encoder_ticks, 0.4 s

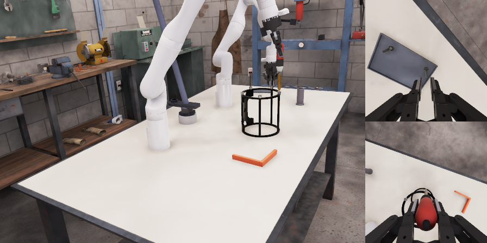R joints 18 30 -48 65 32 82 139, 488 29 382, 27 9 -96, 34 -94 1, 31. L joints -72 37 -2 106 2 37 -66, 210 747 61, 0 0 -100, 71 71 0, 18. Camera 917 -1345 588, -54 77 -34, 83 55 -8
2254,2387,1503,2783,2417,2982,3631,31,1232,2472,2028,3254,2067,2467,1298,18

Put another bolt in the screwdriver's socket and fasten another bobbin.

2249,2385,1503,2792,2416,2974,3631,1,1232,2472,2028,3254,2067,2467,1298,18
